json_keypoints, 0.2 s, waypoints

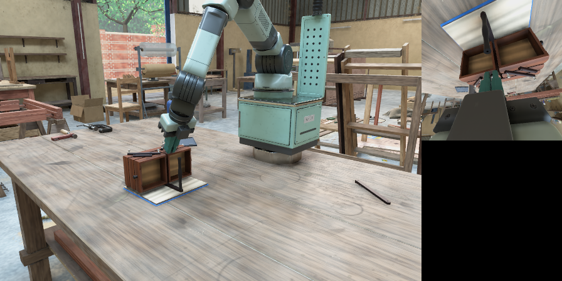R 484 -67 127, -8 -53 -85, 99 -15 0, 6. Camera 1030 668 389, -68 -69 -26, -71 70 -1
{"arm": {"points": [493.4, -3.4, 228.5, 470.9, -64.7, 126.9, 496.8, -68.6, 126.9]}}

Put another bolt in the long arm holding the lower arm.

{"arm": {"points": [493.3, -3.6, 229.2, 466.7, -64.1, 127.5, 501.1, -69.2, 127.5]}}
